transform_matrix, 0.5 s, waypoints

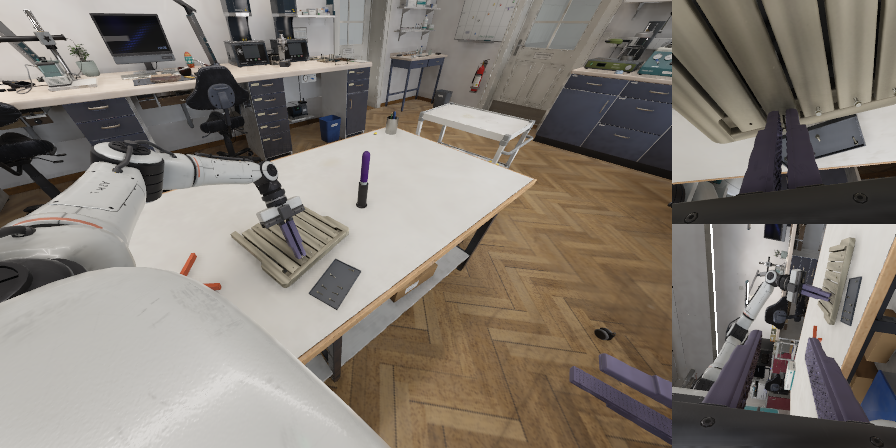R 433 -177 979, 0 100 0, 0 0 -100, 46. L 423 423 808, -10 -53 -84, 98 -19 0, 6. Base. Head 38 42. Camera 135 52 1344, 58 46 -67, 62 -78 0
right matrix: 1.000 0.005 -0.002 0.433 0.002 -0.001 1.000 -0.177 0.005 -1.000 -0.001 0.979; gripper: 0.046
left matrix: 0.162 0.981 -0.105 0.423 0.828 -0.193 -0.526 0.423 -0.537 -0.001 -0.844 0.808; gripper: 0.006
base: 0.000 0.000 0.000
head: 0.670 0.736

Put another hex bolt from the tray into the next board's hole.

right matrix: 1.000 0.005 -0.001 0.433 0.001 -0.001 1.000 -0.177 0.005 -1.000 -0.001 0.980
left matrix: 0.162 0.981 -0.104 0.423 0.829 -0.192 -0.526 0.423 -0.536 -0.002 -0.844 0.805; gripper: 0.004
head: 0.673 0.736
